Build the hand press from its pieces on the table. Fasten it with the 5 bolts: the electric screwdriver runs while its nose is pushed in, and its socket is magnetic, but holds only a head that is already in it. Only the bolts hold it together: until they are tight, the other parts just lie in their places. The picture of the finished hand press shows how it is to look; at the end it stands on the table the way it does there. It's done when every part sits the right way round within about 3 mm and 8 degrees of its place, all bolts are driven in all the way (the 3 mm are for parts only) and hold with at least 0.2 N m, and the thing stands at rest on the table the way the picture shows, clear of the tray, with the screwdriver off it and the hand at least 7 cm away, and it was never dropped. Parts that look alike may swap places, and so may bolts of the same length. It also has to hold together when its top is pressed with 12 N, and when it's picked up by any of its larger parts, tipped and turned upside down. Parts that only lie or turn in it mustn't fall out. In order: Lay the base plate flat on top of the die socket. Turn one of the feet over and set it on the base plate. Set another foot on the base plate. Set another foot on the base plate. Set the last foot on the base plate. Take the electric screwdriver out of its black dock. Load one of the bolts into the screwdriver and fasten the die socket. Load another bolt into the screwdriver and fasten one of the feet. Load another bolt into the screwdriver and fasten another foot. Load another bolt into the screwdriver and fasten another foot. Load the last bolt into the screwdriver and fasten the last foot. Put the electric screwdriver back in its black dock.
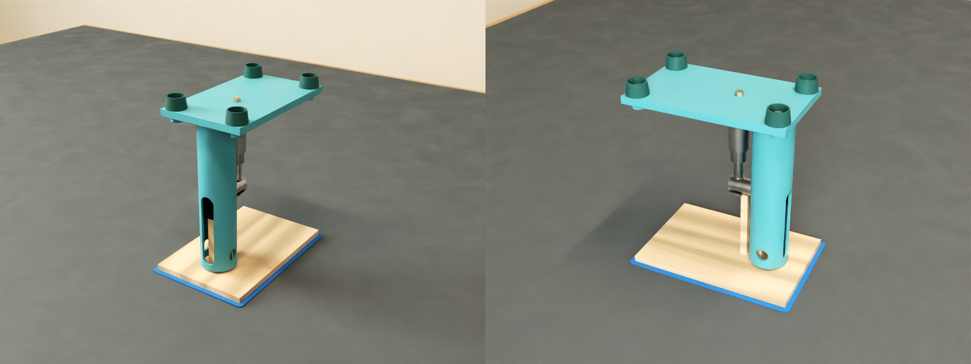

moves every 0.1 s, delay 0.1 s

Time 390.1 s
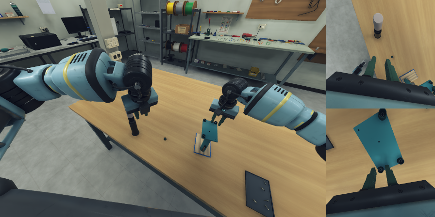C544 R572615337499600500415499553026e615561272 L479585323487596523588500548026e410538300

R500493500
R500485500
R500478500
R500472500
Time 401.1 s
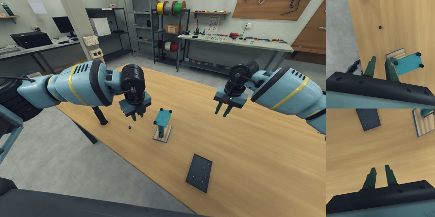C544 R572598337499600500415499553026e615554273 L471598332489598516576498565026e403547298

L474539524497483495500
L475539525497483495500
L476539524496484495500
L476537524497484495500
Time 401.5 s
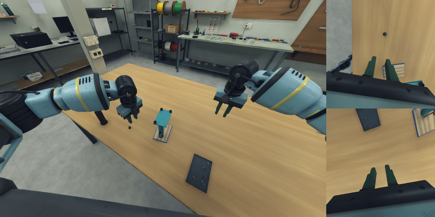C544 R572598337499600500415499553026e615554273 L460616343493599508556497582026e400556295

L478535523497484496500
L480532521497486496500
L484527517498489497500
L487520513499491498500
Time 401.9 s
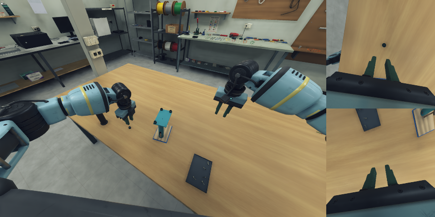C544 R572598337499600500415499553026e615554273 L450630352498600502536499593026e401563295

L491513509500494498500
L494508506500496498500
L497504504
hold
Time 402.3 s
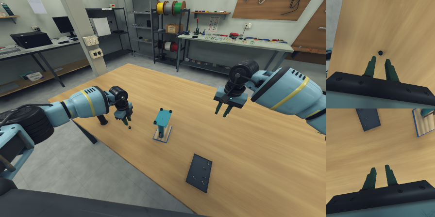C544 R572598337499600500415499553026e615554273 L446636356500600500528500596026e402565295

hold
hold
hold
hold
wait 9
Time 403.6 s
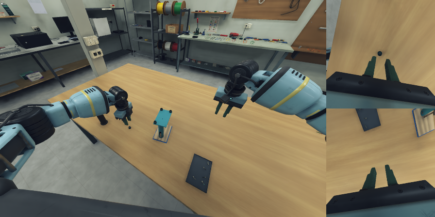C544 R572598337499600500415499553026e615554273 L446636356500600501529499596026e402565295

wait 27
L500502499
L500506499
L499512499
L500520499
L500525498
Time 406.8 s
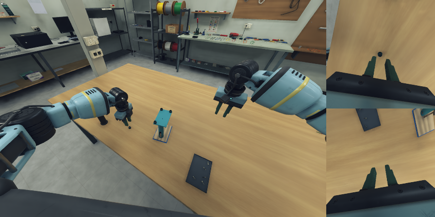C544 R572598337499600500415499553026e615554273 L446640356500600501528499596026e403567294

L500523499
L500517499
L500510500
L500505500
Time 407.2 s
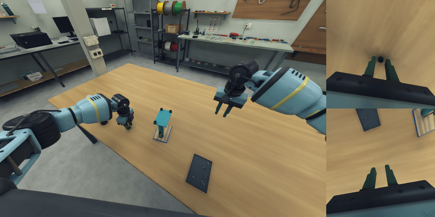C544 R572598337499600500415499553026e615554273 L446648355500600500529499596026e405571294

L500502501
hold
hold
L500500500500500500474
